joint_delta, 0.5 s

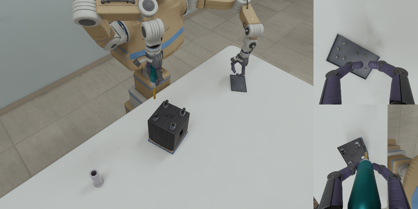R joints 154 30 -124 112 -74 49 -8, 332 -260 371, 0 0 -100, -99 17 0, 26, tips 0 -22 146, 0 20 146. L joints 89 52 -108 87 -68 7 107, 386 378 48, -5 -12 -99, -95 33 1, 11, tips 0 14 130, 0 -13 131. Torso joints 489. Base. Camera 875 -719 1038, -49 43 -76, 67 74 -2

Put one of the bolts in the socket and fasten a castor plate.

R501500500499499502499486t500528487i500463480 L456486496467542484483501i500500500
